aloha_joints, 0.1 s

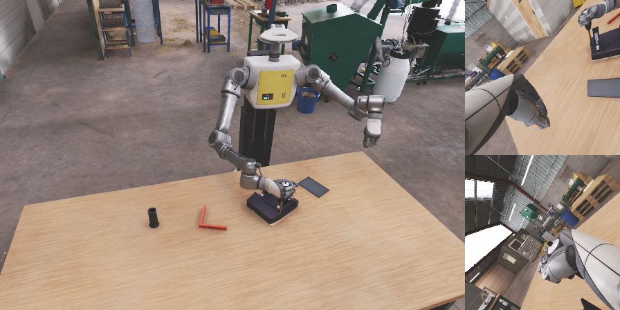R joints 36 28 -16 74 114 -38 17, 775 -110 980, -2 100 4, 100 2 3, 0, tips 22 61 117, 21 38 77, 6 37 76, -10 33 70. L joints 27 52 -7 122 58 -90 17, 607 344 1018, 0 0 -100, -92 40 0, 0, tips 19 -45 122, 20 -56 123, 7 -48 70, -11 -46 63. Torso joints 731. Base. Camera 1713 -692 1892, -78 22 -58, 25 97 4
[0.479, 0.912, -0.121, 2.121, 1.017, -1.570, 0.301, 0.00, 0.019, -0.045, 0.122, 0.020, -0.056, 0.123, 0.007, -0.048, 0.070, -0.011, -0.046, 0.063, 0.636, 0.493, -0.276, 1.297, 1.997, -0.670, 0.292, 0.00, 0.022, 0.061, 0.117, 0.021, 0.038, 0.077, 0.006, 0.037, 0.076, -0.010, 0.033, 0.070, 0.731, 0.000, 0.000, 0.000]

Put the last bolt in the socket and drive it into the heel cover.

[0.477, 0.912, -0.119, 2.123, 1.018, -1.570, 0.301, 0.00, 0.019, -0.049, 0.121, 0.020, -0.052, 0.121, 0.007, -0.048, 0.071, -0.011, -0.046, 0.063, 0.634, 0.494, -0.274, 1.302, 1.998, -0.670, 0.293, 0.00, 0.023, 0.068, 0.112, 0.022, 0.049, 0.060, 0.006, 0.046, 0.062, -0.011, 0.044, 0.060, 0.731, 0.000, 0.000, 0.000]
